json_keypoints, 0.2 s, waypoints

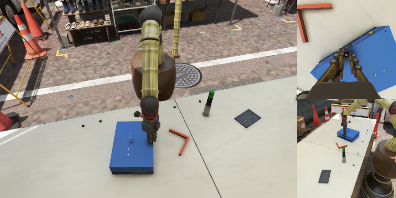R 680 -175 109, 0 -1 -100, 73 -68 1, 14. Base. Camera 1221 -277 961, -70 13 -70, 22 98 -4
{"arm": {"points": [679.7, -174.2, 229.0, 667.8, -163.3, 108.9, 692.6, -186.4, 109.1]}, "base": [0.0, 0.0, 0.000]}

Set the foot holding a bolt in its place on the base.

{"arm": {"points": [679.0, -174.6, 227.5, 667.7, -163.8, 107.4, 691.3, -185.8, 107.6]}}
